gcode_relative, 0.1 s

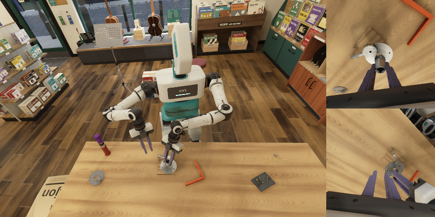R 452 -271 232, 29 11 -95, -34 94 0, 25. L 494 -166 132, 30 -30 -91, 72 70 0, 30. Base. Camera 982 -147 1038, -74 0 -67, 9 99 -10

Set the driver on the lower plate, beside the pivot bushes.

T2 G91 G1 X-1.1 Y0.2 Z-1.1 A0.0 B0.0 C0.0 S20.2
